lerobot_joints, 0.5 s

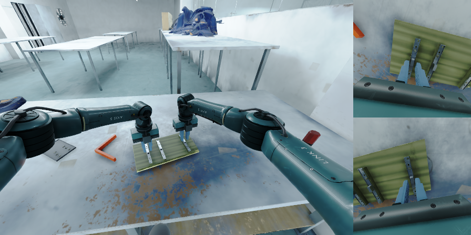R joints 80 8 -90 41 -96 82 18, 613 -101 820, 0 0 -100, 27 -96 0, 18. L joints 88 13 -108 63 -84 74 64, 560 83 818, -1 2 -100, 27 -96 -2, 18. Torso joints 352. Base. Camera 117 -9 1298, 82 -8 -57, -10 -99 0
{"right_j1.pos": 79.9, "right_j2.pos": 7.6, "right_j3.pos": -89.8, "right_j4.pos": 41.1, "right_j5.pos": -95.7, "right_j6.pos": 81.6, "right_j7.pos": 18.4, "right_grip.pos": 16, "left_j1.pos": 88.1, "left_j2.pos": 13.3, "left_j3.pos": -107.6, "left_j4.pos": 62.7, "left_j5.pos": -84.0, "left_j6.pos": 74.3, "left_j7.pos": 64.5, "left_grip.pos": 16, "t1.pos": 352.4, "forward.pos": 0.0, "left.pos": 0.0, "turn_left.pos": 0.0}

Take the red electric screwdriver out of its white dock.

{"right_j1.pos": 82.2, "right_j2.pos": 8.7, "right_j3.pos": -89.2, "right_j4.pos": 43.7, "right_j5.pos": -95.0, "right_j6.pos": 84.1, "right_j7.pos": 19.7, "right_grip.pos": 28, "left_j1.pos": 90.8, "left_j2.pos": 14.1, "left_j3.pos": -106.5, "left_j4.pos": 64.4, "left_j5.pos": -83.0, "left_j6.pos": 76.8, "left_j7.pos": 64.9, "left_grip.pos": 27, "t1.pos": 352.3, "forward.pos": 0.0, "left.pos": -0.2, "turn_left.pos": 0.0}
